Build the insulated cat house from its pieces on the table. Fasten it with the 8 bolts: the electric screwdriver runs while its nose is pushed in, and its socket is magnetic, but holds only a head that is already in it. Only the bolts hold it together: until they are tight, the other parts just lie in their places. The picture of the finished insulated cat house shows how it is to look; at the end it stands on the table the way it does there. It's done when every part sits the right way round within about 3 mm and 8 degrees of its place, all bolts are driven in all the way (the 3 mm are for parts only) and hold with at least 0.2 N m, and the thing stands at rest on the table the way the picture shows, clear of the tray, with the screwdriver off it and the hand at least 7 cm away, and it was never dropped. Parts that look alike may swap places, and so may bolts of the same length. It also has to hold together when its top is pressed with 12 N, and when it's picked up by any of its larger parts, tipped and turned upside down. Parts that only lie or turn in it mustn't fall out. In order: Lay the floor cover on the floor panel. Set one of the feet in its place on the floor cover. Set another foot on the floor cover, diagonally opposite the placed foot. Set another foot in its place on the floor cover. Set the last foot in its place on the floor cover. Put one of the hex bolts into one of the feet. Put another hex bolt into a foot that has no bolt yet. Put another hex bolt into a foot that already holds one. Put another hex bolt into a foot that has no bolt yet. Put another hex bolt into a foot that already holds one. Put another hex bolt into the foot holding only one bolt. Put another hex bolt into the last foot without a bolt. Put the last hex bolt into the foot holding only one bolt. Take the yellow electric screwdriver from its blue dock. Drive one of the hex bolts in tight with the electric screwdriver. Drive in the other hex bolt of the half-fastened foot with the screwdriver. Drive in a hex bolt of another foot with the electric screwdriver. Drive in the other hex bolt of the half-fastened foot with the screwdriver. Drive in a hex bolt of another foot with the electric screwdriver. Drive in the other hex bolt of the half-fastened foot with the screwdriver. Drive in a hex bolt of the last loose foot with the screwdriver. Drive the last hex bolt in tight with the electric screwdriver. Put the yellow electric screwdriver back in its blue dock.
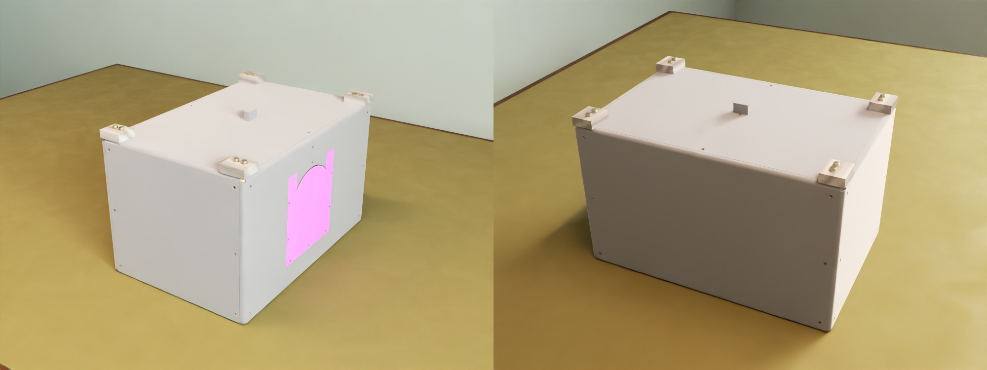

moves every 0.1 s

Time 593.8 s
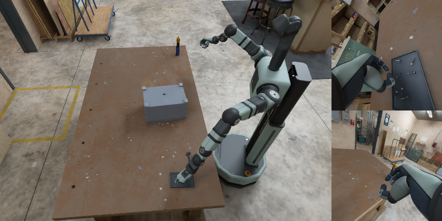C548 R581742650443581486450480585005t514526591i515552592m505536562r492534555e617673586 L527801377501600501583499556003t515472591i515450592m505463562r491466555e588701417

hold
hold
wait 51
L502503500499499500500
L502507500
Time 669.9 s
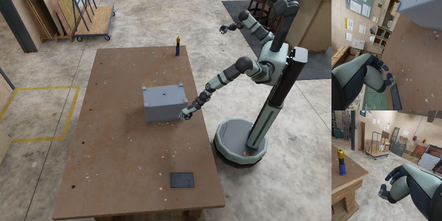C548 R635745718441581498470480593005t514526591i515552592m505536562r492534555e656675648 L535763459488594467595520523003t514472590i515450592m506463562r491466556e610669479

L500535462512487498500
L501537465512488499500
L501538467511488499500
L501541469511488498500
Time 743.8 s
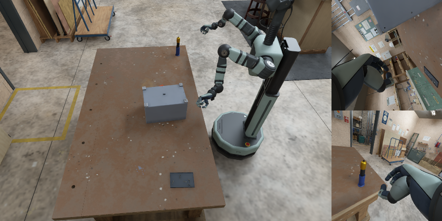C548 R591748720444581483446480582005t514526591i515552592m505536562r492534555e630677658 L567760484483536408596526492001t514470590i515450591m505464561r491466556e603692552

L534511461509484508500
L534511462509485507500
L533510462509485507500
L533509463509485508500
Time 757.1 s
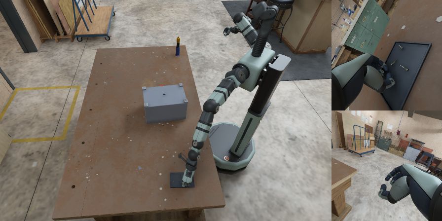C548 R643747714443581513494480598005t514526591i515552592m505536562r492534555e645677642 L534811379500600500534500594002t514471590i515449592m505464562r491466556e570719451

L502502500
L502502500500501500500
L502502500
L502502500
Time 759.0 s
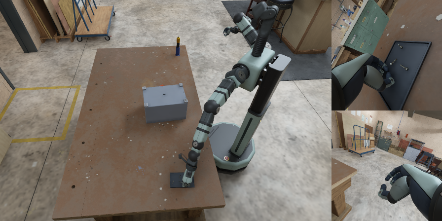C548 R643747714443581513494480598005t514526591i515552592m505536562r492534555e645677642 L534812379500600500535500594000t515468590i516453591m505464562r491466556e571720451

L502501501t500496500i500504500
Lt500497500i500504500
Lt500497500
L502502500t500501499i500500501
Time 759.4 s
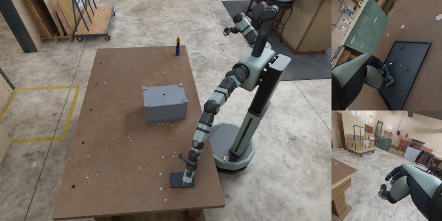C548 R643747714443581513494480598005t514526591i515552592m505536562r492534555e645677642 L534812379500600500535500594000t515466591i516456591m505464562r491466556e571720451

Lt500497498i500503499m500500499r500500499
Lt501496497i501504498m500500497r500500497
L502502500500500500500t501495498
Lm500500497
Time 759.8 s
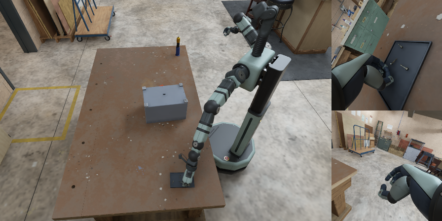C548 R643747714443581513494480598005t514526591i515552592m505536562r492534555e645677642 L534812379500600500535500594000t515466590i516457590m505464559r491466553e571720451

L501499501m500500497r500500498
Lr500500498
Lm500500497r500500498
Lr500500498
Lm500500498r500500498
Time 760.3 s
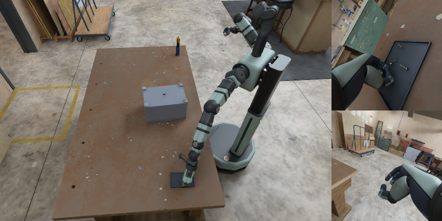C548 R643747714443581513494480598005t514526591i515552592m505536562r492534555e645677642 L534812379500600500535500594000t515465590i517457591m505463555r491466550e571720451

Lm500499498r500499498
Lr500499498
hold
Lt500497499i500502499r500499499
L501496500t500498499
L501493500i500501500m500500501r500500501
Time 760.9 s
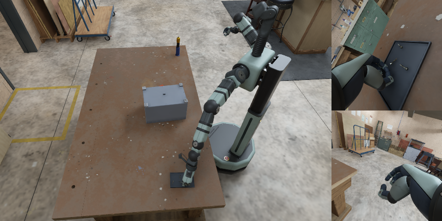C548 R643747714443581513494480598005t514526591i515552592m505536562r492534555e645677642 L534812379500600500535500594000t515466590i516457591m505462554r491464548e571720451

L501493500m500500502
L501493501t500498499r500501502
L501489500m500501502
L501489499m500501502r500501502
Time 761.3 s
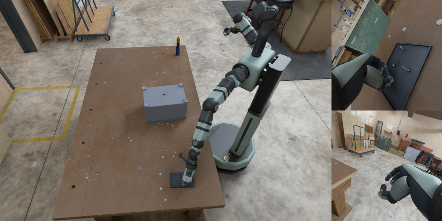C548 R643747714443581513494480598005t514526591i515552592m505536562r492534555e645677642 L534809379500600500535500594000t514466590i516456591m505463556r491465550e569717452

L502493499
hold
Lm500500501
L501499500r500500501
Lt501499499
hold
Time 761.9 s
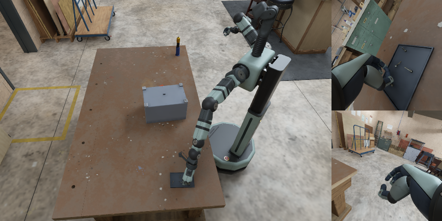C548 R643747714443581513494480598005t514526591i515552592m505536562r492534555e645677642 L534807379500600500535500594000t515466590i516457591m505464558r491466552e568716453

hold
Lm500500501
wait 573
L501499501500499500500t500498500
L500497502500498500500t500499500i500500499m500500501r500500501
L497495503500497499500t499500500i500499500m500500502r500500502
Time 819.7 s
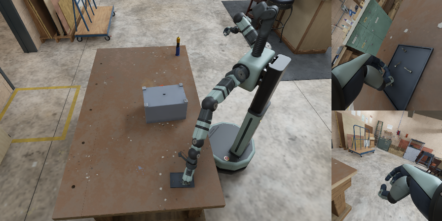C548 R643747714443581513494480598005t514526591i515552592m505536562r492534555e645677642 L534807379501600500533500594000t515466590i516456591m505464559r491466552e568716453

L494492506500494497500t500505500i499494500m500500503r500501503
L490490510500492497500i499494500m500500502
L488488511500492497500i499495500m500500502r500500502
L487486508500494497500
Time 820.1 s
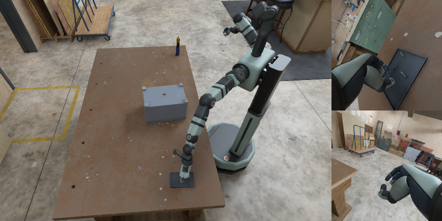C548 R643747714443581513494480598005t514526591i515552592m505536562r492534555e645677642 L529803383505600500523498597001t515471590i515450591m505464562r491466555e564713456

L490486501500499499500t500501500
L495488494500505501500
L501493489500509503500
L505498488500511504500
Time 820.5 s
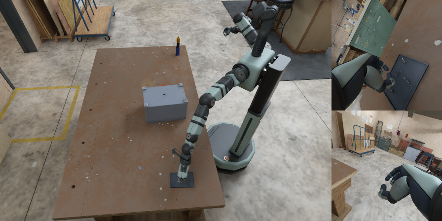C548 R643747714443581513494480598005t514526591i515552592m505536562r492534555e645677642 L527799381504600500528499596002t515471590i515450591m505464562r491466556e564712456

L507502490500509504500
L505504494500506503500
L503503497
hold
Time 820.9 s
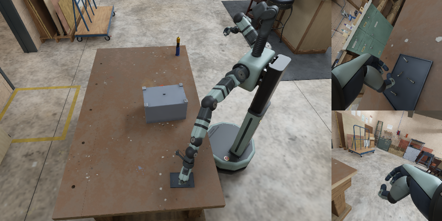C548 R643747714443581513494480598005t514526591i515552592m505536562r492534555e645677642 L528801378500600500537500593002t515471590i515450591m505464562r491466556e567714453

hold
hold
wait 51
L501501500
L500505501500501500500
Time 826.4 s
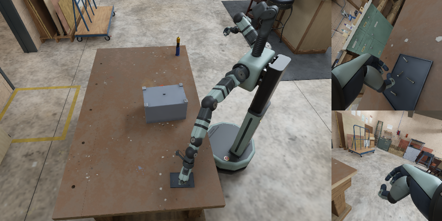C548 R643747714443581513494480598005t514526591i515552592m505536562r492534555e645677642 L528801378500600500537500593002t515471590i515450591m505464562r491466556e567715453

L499509501
L498513501
L499516501
L500517501
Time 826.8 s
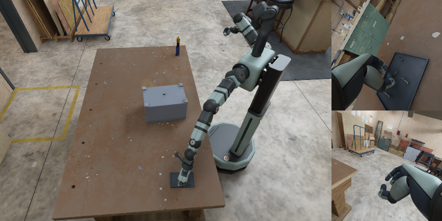C548 R643747714443581513494480598005t514526591i515552592m505536562r492534555e645677642 L527807378500600500538500592002t515471590i515450591m505464562r491466556e570720451

L501513500500501500500
L502508501
L502503501
hold
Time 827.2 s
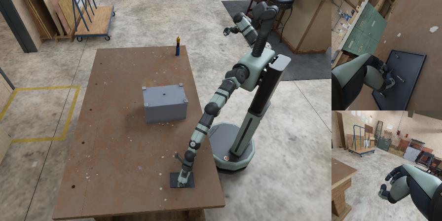C548 R643747714443581513494480598005t514526591i515552592m505536562r492534555e645677642 L528811378501600500539500592002t515471590i515450591m505464562r491466556e573724450

L501499500
hold
hold
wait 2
L501499500
